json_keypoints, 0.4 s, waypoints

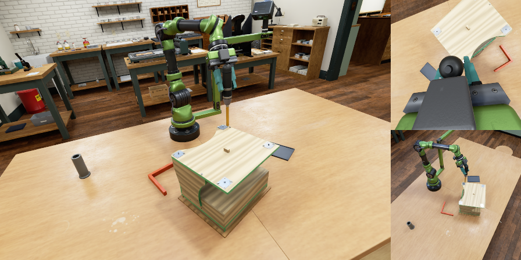R 351 82 1117, 54 -5 -84, -13 -99 -2, 36. Camera 957 -238 1350, -83 26 -50, 35 93 -9
{"arm": {"points": [286.2, 88.4, 1217.8, 354.6, 109.7, 1117.5, 347.5, 54.0, 1116.6]}}

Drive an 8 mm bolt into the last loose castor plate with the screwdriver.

{"arm": {"points": [287.4, 88.1, 1211.2, 354.5, 103.9, 1110.3, 348.6, 58.2, 1109.8]}}
